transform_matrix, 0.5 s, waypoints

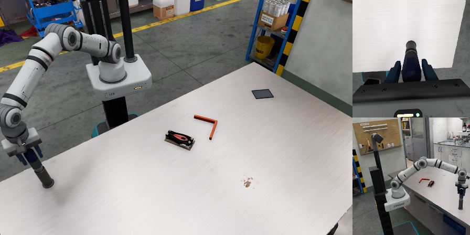R 586 -435 183, 0 0 -100, 25 -97 0, 48. Base. Camera 1333 -184 979, -64 31 -70, 41 91 2
matrix: 0.969 0.249 0.002 0.586 0.249 -0.969 -0.005 -0.435 0.000 0.005 -1.000 0.183; gripper: 0.048
base: 0.000 0.000 0.000

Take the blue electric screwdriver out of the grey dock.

matrix: 0.969 0.248 0.003 0.587 0.248 -0.969 -0.006 -0.435 0.001 0.006 -1.000 0.159
